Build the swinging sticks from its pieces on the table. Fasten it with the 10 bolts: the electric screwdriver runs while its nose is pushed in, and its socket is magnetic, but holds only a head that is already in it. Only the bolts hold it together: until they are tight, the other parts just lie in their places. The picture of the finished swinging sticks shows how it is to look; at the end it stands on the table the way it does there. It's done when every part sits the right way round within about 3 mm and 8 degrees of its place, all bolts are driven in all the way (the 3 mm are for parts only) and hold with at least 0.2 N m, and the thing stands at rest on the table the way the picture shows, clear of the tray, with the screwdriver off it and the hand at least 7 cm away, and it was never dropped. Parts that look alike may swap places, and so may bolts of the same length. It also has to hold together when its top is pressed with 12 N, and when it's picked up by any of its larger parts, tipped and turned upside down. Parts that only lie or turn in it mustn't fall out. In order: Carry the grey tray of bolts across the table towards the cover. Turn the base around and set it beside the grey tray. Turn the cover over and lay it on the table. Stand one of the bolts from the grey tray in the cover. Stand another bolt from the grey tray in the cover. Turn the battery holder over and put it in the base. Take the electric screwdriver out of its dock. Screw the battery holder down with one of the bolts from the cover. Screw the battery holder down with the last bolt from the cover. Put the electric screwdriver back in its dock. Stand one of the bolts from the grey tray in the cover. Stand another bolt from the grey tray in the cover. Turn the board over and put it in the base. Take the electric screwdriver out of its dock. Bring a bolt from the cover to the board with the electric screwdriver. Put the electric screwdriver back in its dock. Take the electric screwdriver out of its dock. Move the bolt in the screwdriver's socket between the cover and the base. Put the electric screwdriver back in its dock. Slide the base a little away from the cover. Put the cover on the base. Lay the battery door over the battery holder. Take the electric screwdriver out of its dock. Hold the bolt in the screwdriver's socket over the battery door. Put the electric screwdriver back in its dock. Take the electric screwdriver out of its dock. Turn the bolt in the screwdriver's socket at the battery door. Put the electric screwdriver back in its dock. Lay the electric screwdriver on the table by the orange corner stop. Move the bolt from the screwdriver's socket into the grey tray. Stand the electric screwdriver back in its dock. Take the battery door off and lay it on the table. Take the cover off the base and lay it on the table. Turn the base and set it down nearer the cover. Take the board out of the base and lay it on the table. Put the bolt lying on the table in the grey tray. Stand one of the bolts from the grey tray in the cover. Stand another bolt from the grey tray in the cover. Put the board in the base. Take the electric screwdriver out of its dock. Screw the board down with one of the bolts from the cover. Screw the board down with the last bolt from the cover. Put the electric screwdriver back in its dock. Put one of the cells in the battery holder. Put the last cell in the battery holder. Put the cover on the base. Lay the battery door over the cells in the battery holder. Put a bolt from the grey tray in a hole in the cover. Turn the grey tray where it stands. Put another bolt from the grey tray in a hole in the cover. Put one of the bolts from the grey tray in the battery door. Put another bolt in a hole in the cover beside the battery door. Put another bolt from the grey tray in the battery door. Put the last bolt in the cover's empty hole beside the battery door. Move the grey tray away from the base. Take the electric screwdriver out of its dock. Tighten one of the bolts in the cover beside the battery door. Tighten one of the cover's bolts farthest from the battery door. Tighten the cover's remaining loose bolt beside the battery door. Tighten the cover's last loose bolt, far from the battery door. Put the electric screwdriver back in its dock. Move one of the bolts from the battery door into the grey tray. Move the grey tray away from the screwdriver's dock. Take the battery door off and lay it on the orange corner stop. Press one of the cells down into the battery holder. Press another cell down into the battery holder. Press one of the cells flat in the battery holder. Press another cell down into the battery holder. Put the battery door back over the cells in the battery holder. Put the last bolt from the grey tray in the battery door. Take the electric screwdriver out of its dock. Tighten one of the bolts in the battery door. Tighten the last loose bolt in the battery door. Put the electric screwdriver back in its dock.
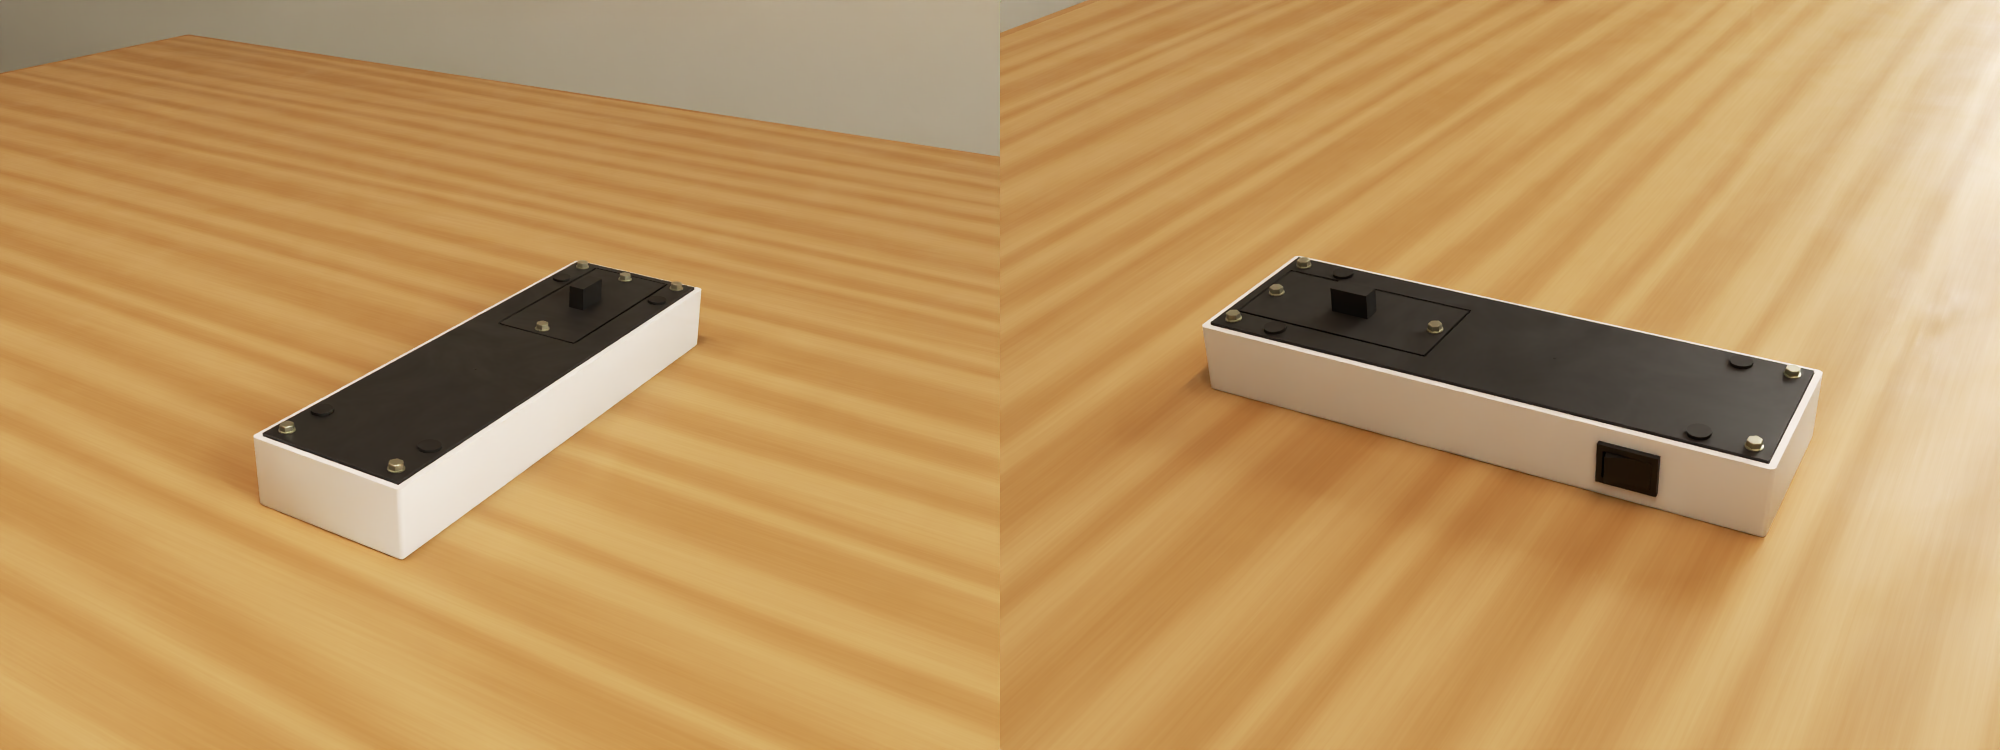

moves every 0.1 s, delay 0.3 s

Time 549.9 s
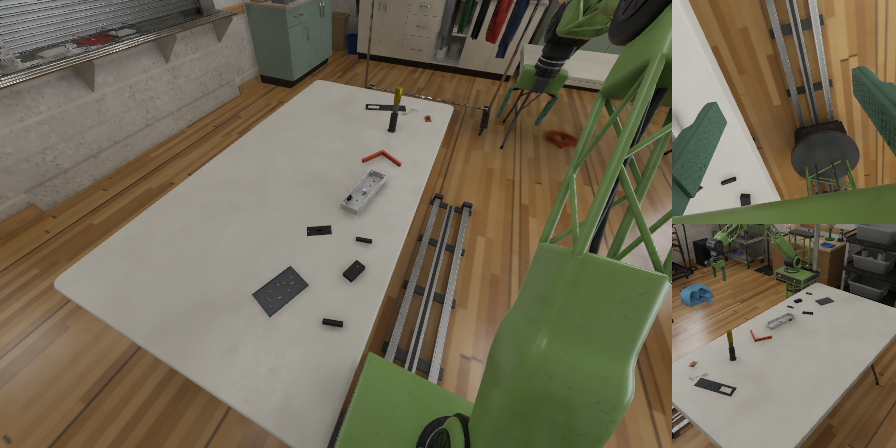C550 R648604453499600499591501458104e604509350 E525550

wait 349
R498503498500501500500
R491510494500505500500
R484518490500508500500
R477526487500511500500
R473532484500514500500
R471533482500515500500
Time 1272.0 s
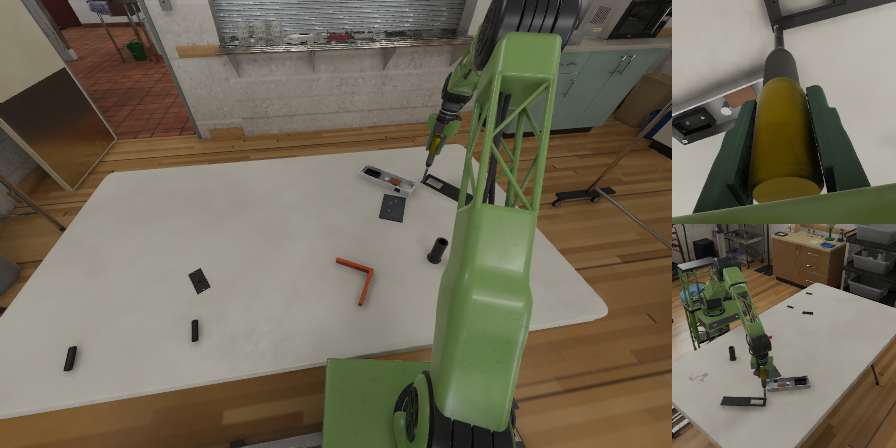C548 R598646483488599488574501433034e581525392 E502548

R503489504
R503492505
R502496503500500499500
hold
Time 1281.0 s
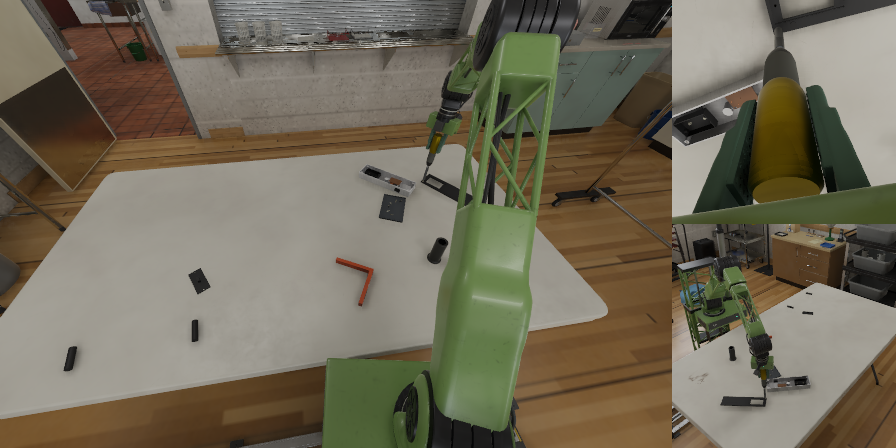C548 R598645483489599488574500433034e581525392 E502548

hold
hold
hold
hold
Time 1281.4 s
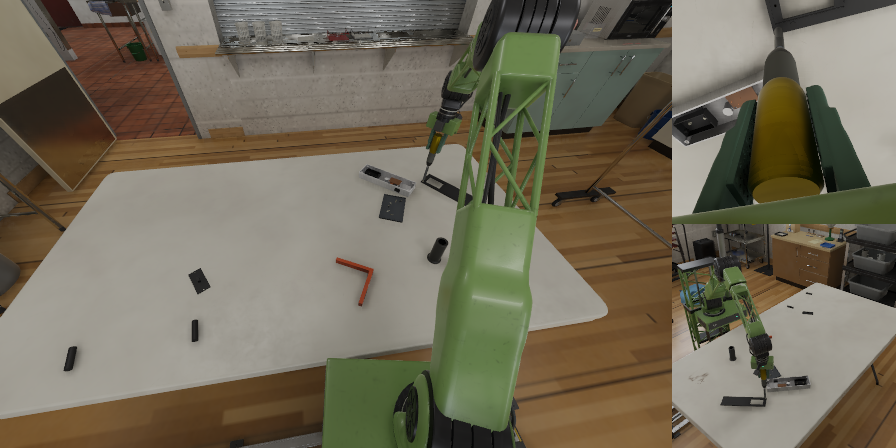C548 R598645484489599488574500433034e581525392 E502548

R500502500
R500503500500499500500
R500504500500492500500
R500503500500485500500
R500503499500481500500
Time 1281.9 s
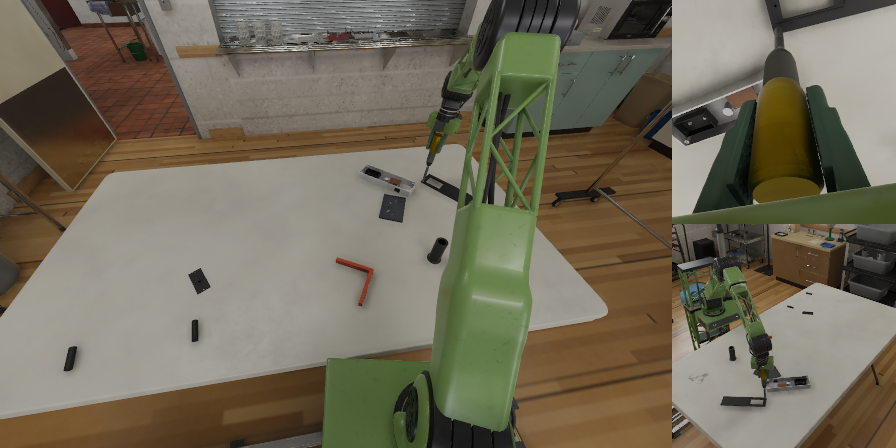C548 R598646484489599488574501433034e581525392 E502548

R501503499500481500500
R501503499499481500500
R500504499499481500500
R500504500500481500500
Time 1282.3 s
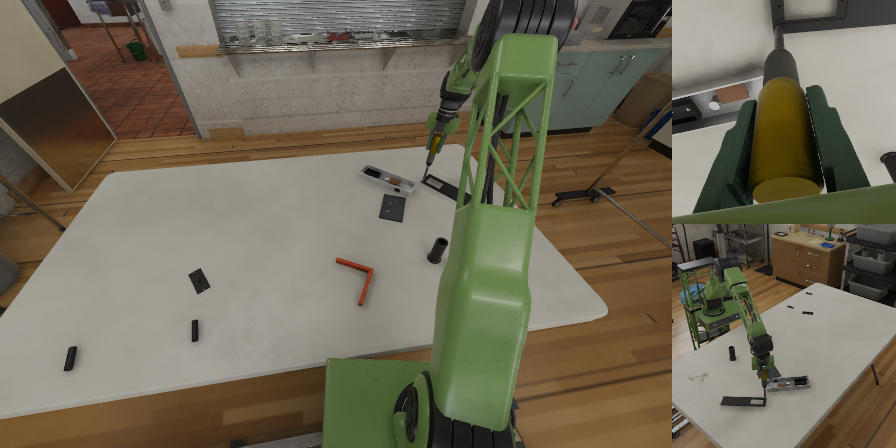C548 R598646483491599487586501448034e580526393 E502548

R501503500500481500500
R501504499500481500500
R500504499500481500500
R500502500500481500500
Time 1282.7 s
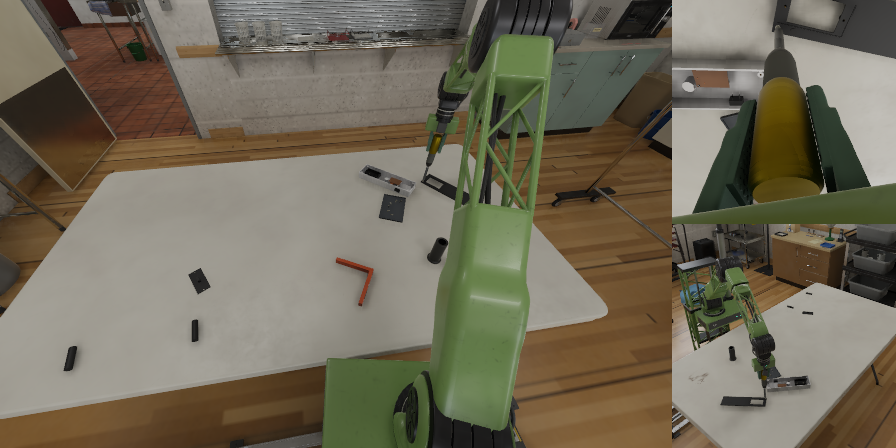C548 R599646483496599485597500475034e579526394 E502548

R500499499500481500500
R502500500500481500500
R502501501500481500500
R501500502500481500500
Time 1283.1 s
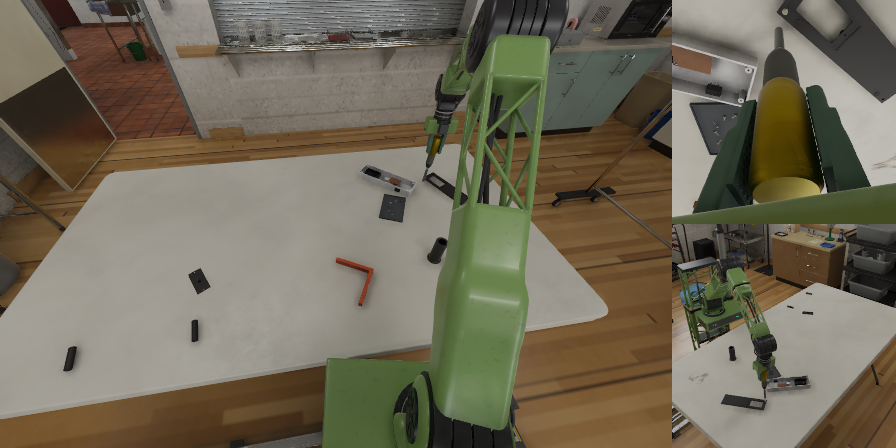C548 R599648482500599484600500504034e578527394 E502548

R501499501500481500500
R502499501500481500500
R501500501500482500500
R501499501500482500500
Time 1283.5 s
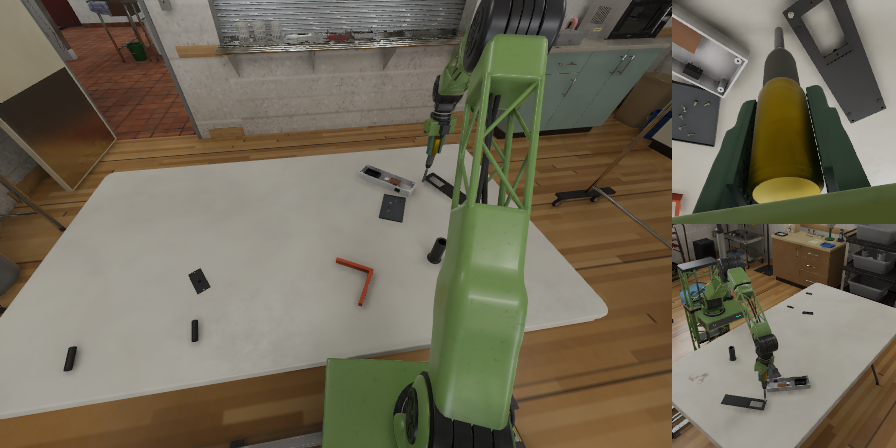C548 R600648483505599485594500533034e577526394 E502548

R501499501500483500500
R500499500500489500500
hold
R500497500
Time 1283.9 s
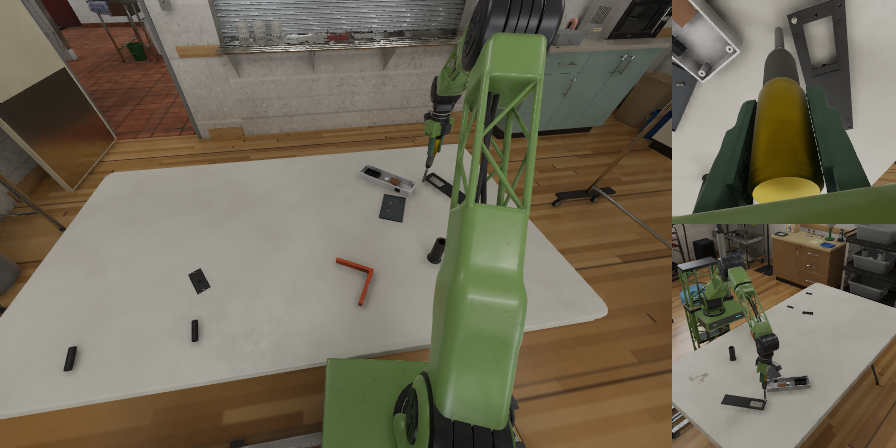C548 R601648483509599487581500559034e576526393 E502548

R500496500
R500495499
R500494499
R500493500
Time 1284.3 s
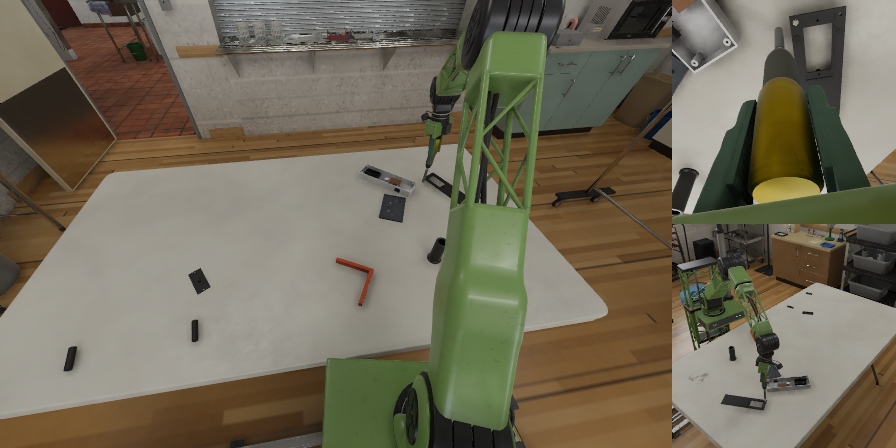C548 R601648483511599488575500566034e575525393 E502548

R499492501
R498490501
R498488502
R497488504
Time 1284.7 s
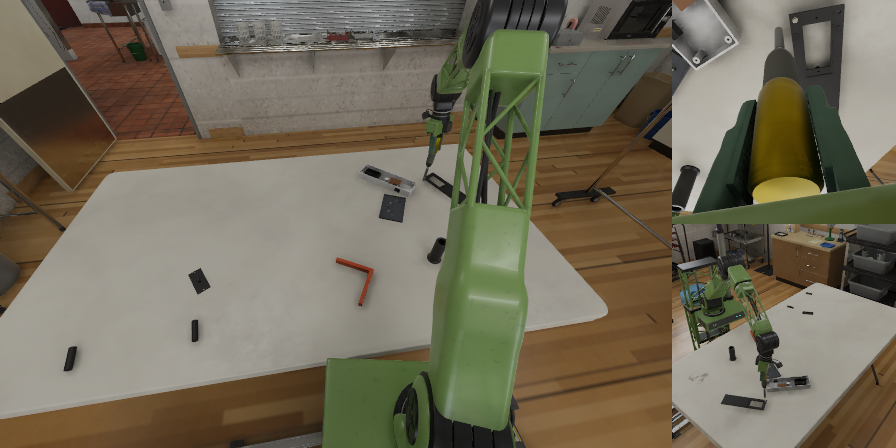C548 R601646483511599488575500566034e575524392 E502548

R496491505
hold
R500498501501500500500
hold
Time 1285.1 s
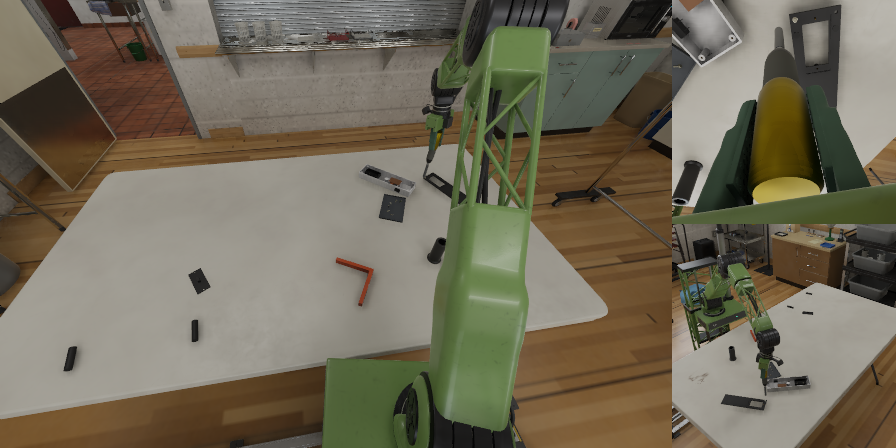C548 R600642484511599488575500566034e574523392 E502548

hold
hold
hold
hold
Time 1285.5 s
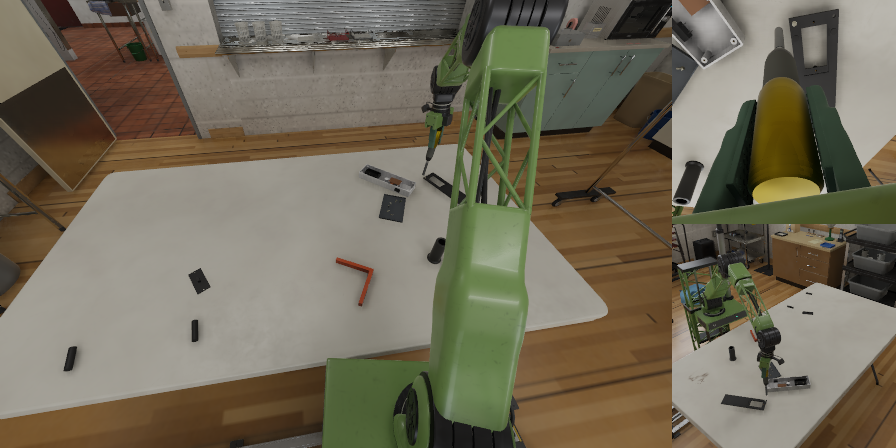C548 R599640485511599489575499566034e574523391 E502548

hold
hold
hold
hold
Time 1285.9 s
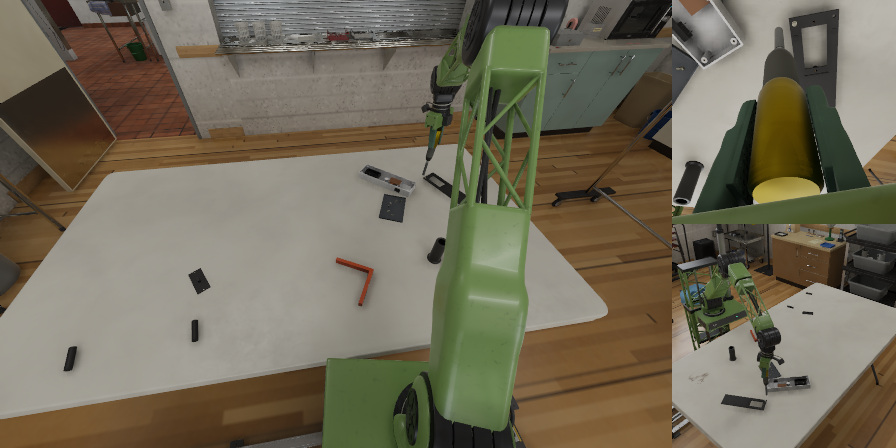C548 R599641485511599489575499566034e574523391 E502548

hold
hold
hold
hold
hold
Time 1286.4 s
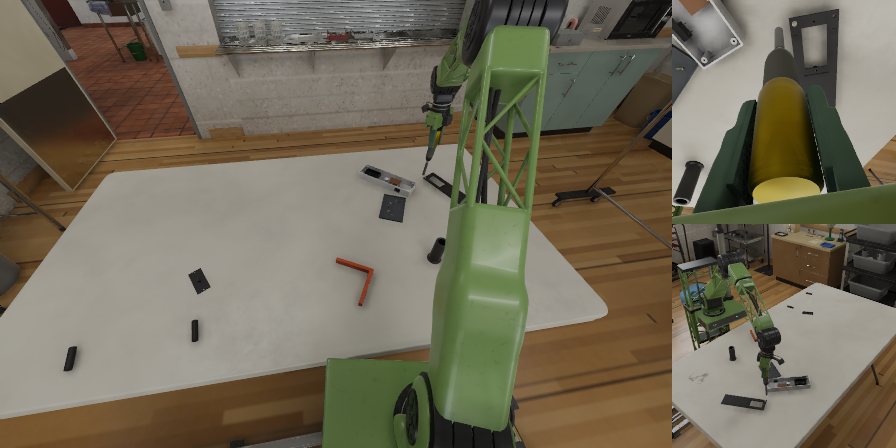C548 R599641485511599489575499566034e574523391 E502548

hold
hold
hold
hold
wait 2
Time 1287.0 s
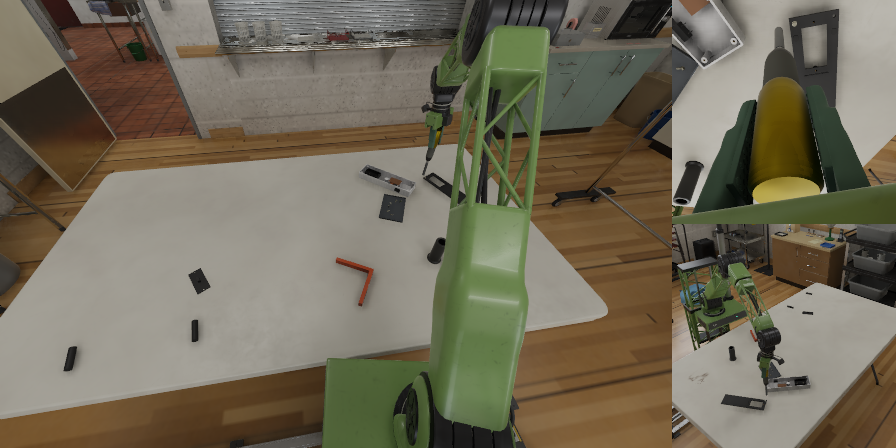C548 R599641485511599489575499566034e574523391 E502548

hold
hold
hold
hold
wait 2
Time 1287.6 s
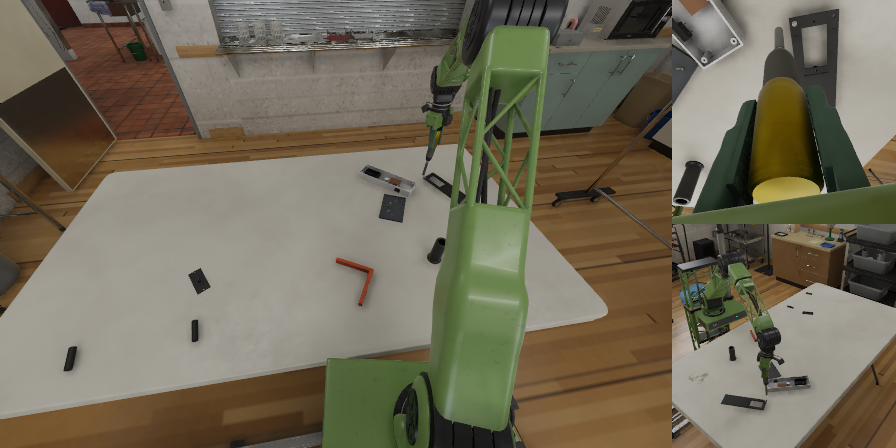C548 R599641485511599489575499566034e574523391 E502548

hold
hold
hold
hold
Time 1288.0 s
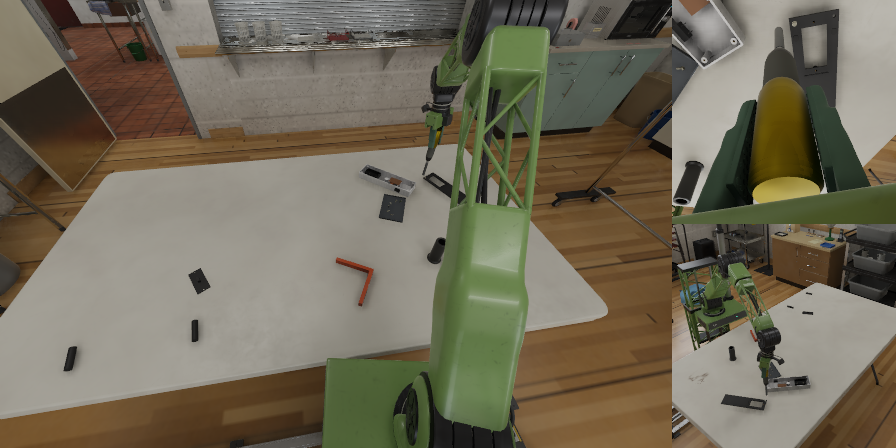C548 R599641485511599489575499566034e574523391 E502548

hold
hold
hold
hold
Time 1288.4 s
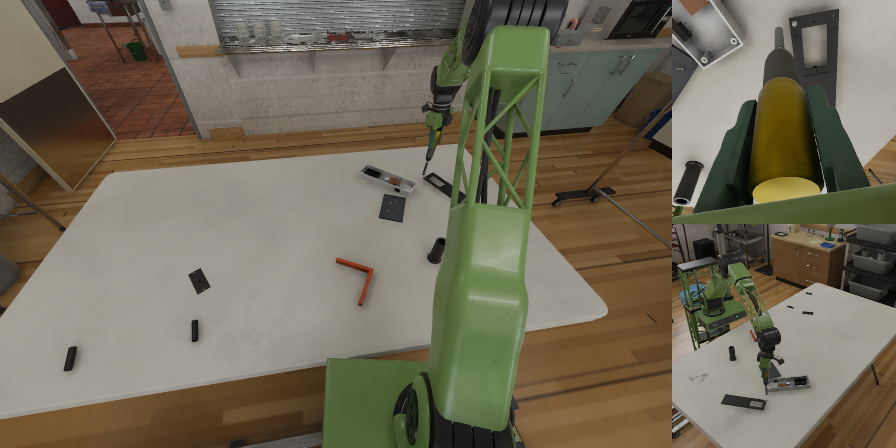C548 R599641485511599489575499566034e574523391 E502548

hold
hold
hold
hold
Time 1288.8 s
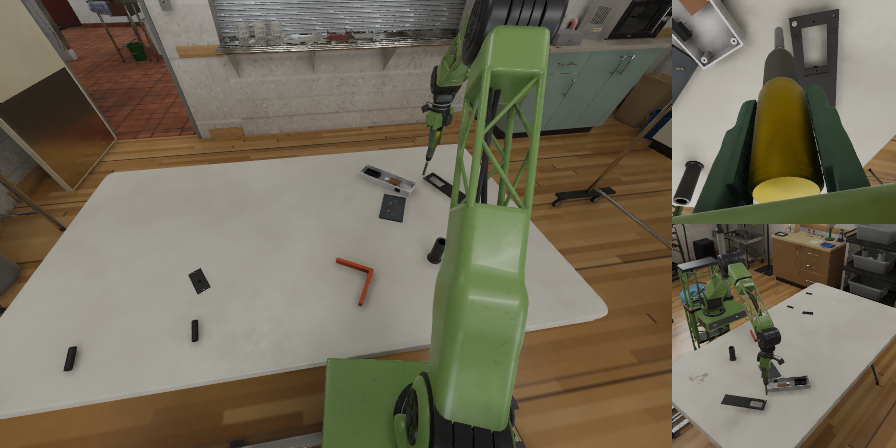C548 R599641485511599489575499566034e574523391 E502548

hold
hold
hold
hold
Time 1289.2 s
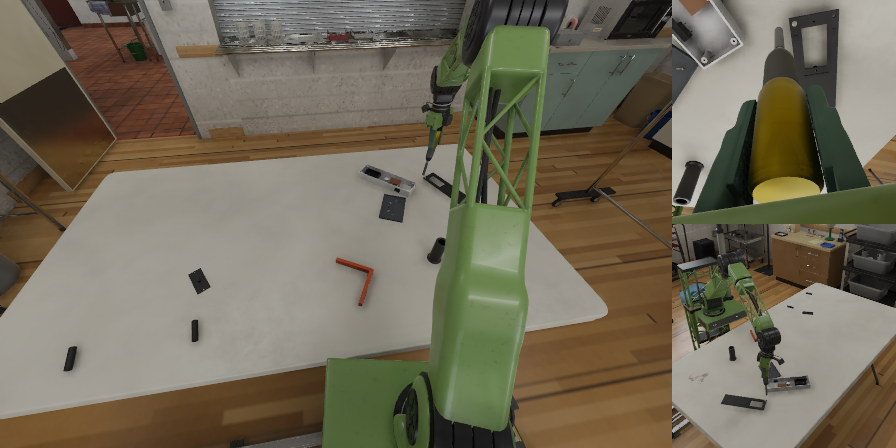C548 R599641485511599489575499566034e574523391 E502548

hold
hold
hold
hold
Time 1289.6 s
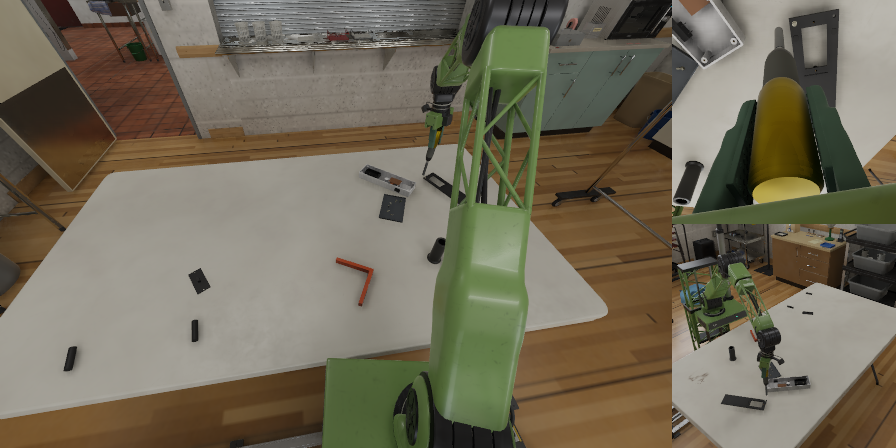C548 R599641485511599489575499566034e574523391 E502548

hold
hold
hold
hold
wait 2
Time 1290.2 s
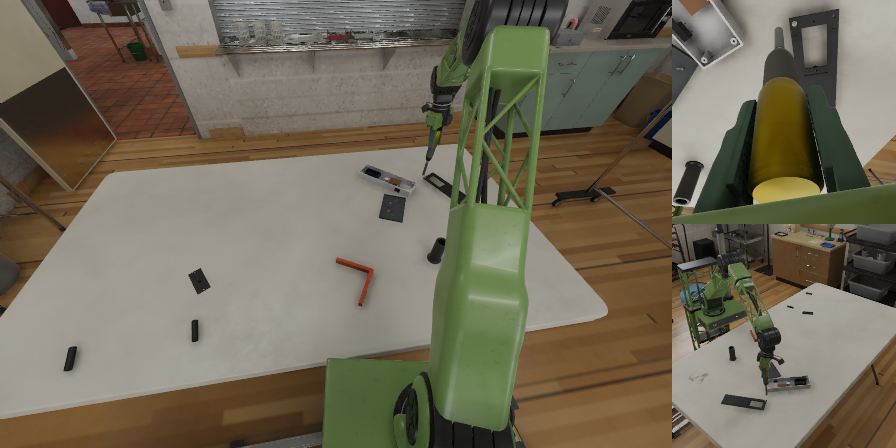C548 R599641485511599489575499566034e574523391 E502548

R501500501
R507505505
R512510509
R511510507
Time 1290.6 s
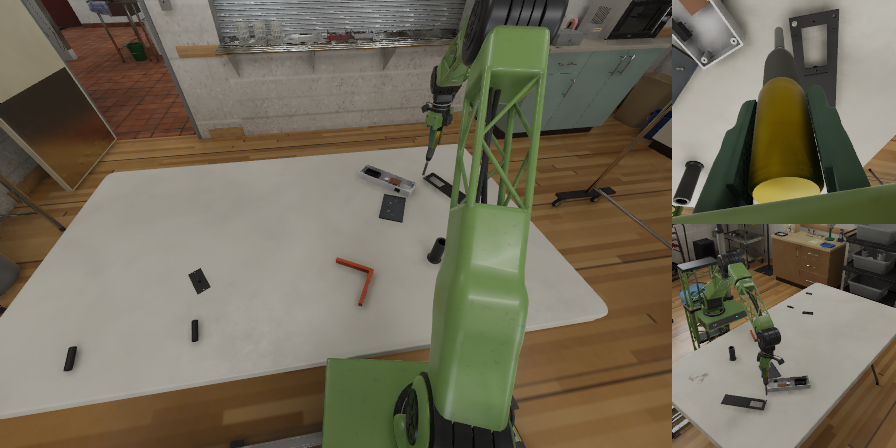C548 R599641485511599489575499566034e574523391 E502548

R505507503
R502503501
R502502501
hold
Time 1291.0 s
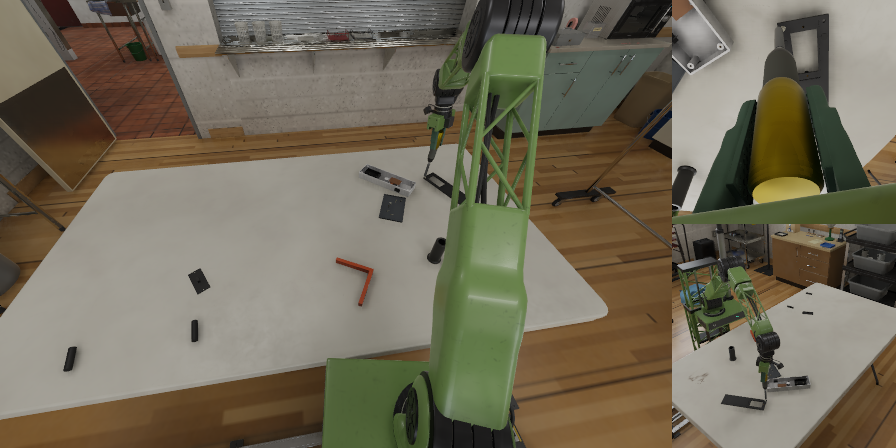C548 R603644487510599489575500566034e576527394 E502548

hold
hold
hold
hold
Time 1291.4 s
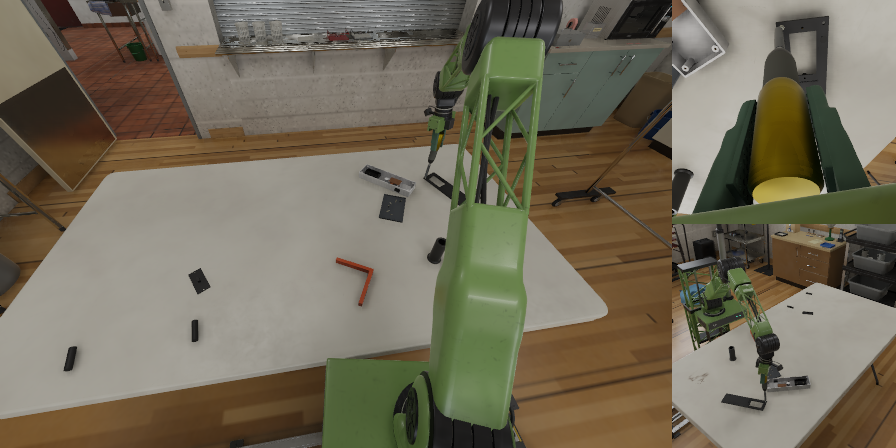C548 R604646488511599489575499566034e577528395 E502548

hold
hold
hold
hold
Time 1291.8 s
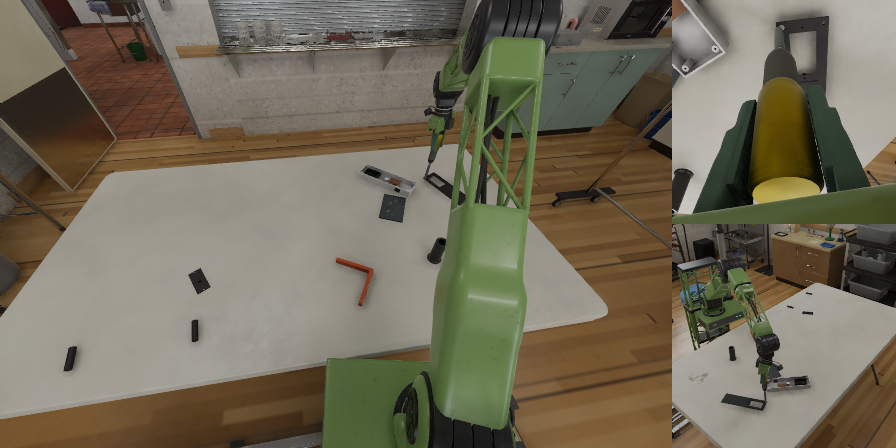C548 R604646488511599489575499566034e577528395 E502548

hold
hold
hold
hold
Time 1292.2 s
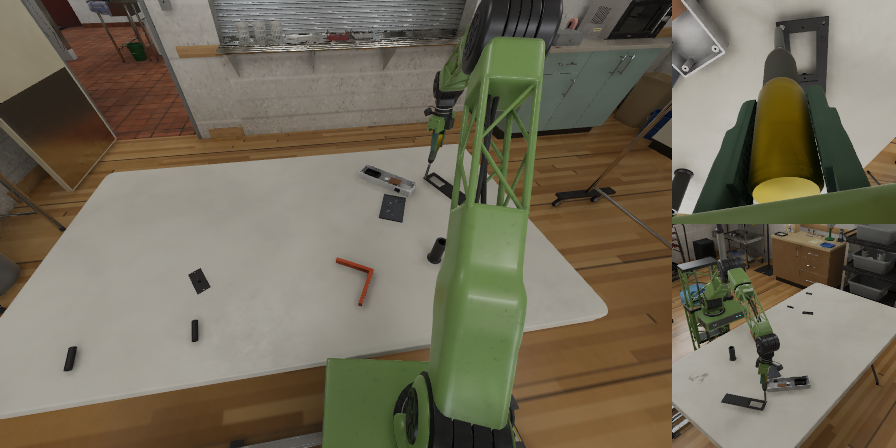C548 R604646488511599489575499566034e577528395 E502548

hold
hold
hold
R501498500
